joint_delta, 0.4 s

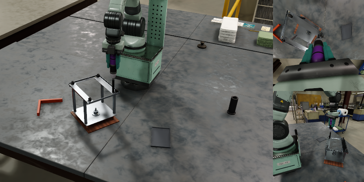R joints -7 18 4 108 -2 54 0, 425 49 335, 0 0 -100, -21 98 0, 33. Camera 1627 648 1026, -79 -31 -53, -39 92 4

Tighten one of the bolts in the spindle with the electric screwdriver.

R524483493458506558466467
